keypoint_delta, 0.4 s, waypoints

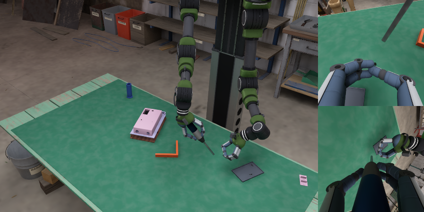R 189 996 1236, 59 78 -18, 81 -58 10, 26, tips 0 -22 145, 12 21 146, -12 21 146. L 334 1127 1212, -63 65 -43, -48 11 87, 0, tips 0 3 128, 12 -3 130, -12 -3 130. Base. Camera 1231, -1 55 84, 100 1 0

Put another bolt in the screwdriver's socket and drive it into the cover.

R500499500512491501487509498t500520493i500484494m500484495 L492488493498508520501516522t500497498i500503498m500504498 B500500500
